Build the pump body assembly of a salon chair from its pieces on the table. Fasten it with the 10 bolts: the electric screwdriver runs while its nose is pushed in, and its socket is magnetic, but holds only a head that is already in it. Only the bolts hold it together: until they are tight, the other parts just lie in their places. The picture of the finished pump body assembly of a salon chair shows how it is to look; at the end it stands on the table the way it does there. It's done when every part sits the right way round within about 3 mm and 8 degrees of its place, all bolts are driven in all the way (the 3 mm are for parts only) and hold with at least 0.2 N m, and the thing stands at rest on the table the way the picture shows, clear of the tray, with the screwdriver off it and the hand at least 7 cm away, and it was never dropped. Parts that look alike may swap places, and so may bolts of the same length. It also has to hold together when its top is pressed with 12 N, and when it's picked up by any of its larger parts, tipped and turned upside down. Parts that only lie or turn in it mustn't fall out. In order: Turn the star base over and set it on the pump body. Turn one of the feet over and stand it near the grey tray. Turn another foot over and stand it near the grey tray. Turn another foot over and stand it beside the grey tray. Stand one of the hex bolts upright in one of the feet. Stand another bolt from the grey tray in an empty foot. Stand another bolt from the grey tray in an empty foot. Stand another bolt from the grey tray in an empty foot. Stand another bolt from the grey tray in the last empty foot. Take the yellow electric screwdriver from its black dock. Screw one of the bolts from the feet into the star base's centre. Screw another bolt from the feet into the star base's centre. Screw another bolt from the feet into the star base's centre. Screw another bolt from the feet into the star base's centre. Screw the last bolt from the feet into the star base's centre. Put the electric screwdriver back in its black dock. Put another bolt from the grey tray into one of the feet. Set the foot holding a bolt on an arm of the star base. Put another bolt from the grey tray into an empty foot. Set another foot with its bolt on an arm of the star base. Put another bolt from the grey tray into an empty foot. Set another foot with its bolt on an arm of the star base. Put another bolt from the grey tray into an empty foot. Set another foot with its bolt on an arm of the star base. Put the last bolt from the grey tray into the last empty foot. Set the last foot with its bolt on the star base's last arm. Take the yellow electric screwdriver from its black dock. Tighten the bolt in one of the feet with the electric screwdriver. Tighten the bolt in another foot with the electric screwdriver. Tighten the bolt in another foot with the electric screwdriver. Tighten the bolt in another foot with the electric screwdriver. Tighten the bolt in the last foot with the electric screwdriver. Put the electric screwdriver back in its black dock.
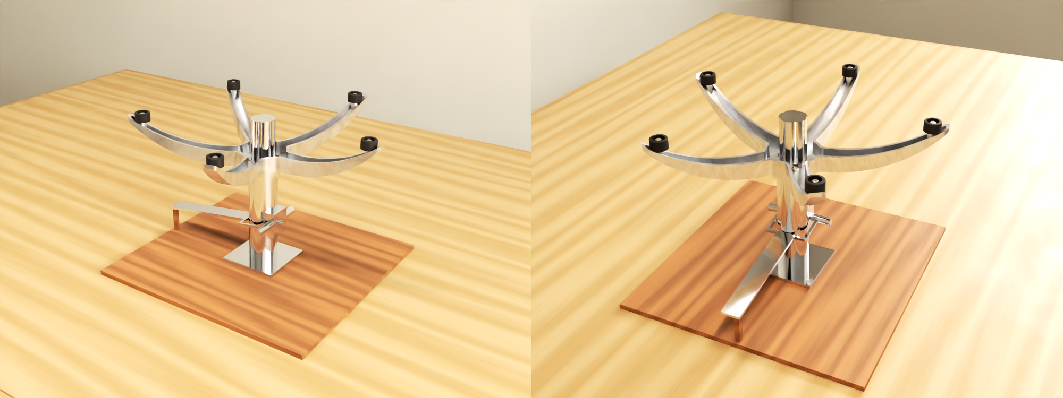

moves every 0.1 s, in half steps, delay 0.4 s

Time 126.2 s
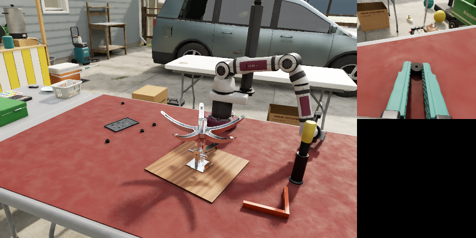C524 R674639525565543563570500428018

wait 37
R498498501
R498488500
R495478497500500502500
R485470494501500504500
R469468490504502507500
R448468485507504512500
R427468477510506519500
R409466477511506523500
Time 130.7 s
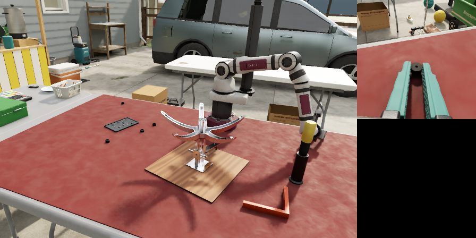C524 R674637524564544563570500428017

R399466476513506524500
R396464480513508524500
R395462482512508526500
R395462484512510526500
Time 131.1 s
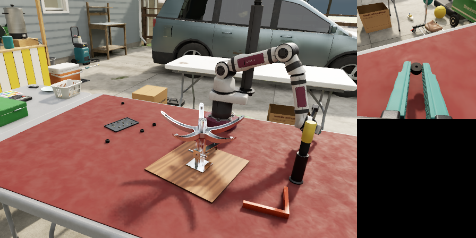C524 R664630521563547562566509426017

R395460484513512524500
R396460486511514523500
R396460486508516525500
R396460488508518525500
